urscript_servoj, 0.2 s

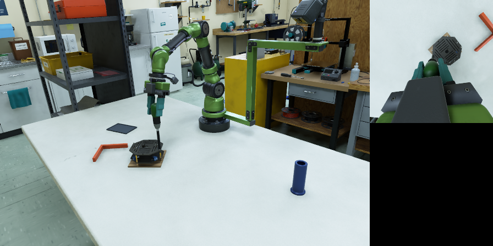R joints 5 11 22 98 -23 66 -14, 431 106 232, 26 7 -96, 24 -97 0, 36. Camera 946 965 590, -56 -73 -38, -77 63 -6
servoj([0.0879, 0.1960, 0.3764, 1.7156, -0.4061, 1.1449, -0.2402])
rq_move(157)

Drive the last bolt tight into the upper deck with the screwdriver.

servoj([0.0860, 0.2017, 0.3754, 1.7261, -0.4052, 1.1283, -0.2316])
rq_move(254)
